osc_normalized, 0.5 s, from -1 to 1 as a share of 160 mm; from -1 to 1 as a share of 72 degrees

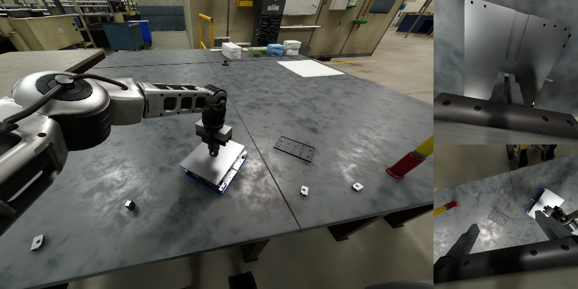R 336 -323 457, -1 0 -100, 0 100 0, 110. L 506 -74 58, 0 0 -100, -67 -74 0, 8. Base. Head -10 42. Camera 122 -15 452, 73 -13 -67, -18 -98 0

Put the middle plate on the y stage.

[0.000, 0.000, 0.000, 0.000, 0.000, 0.000, -1.00, -0.067, -0.074, -0.038, 0.000, 0.000, 0.000, 1.00, 0.000, 0.000, 0.000, 0.000, 0.000]
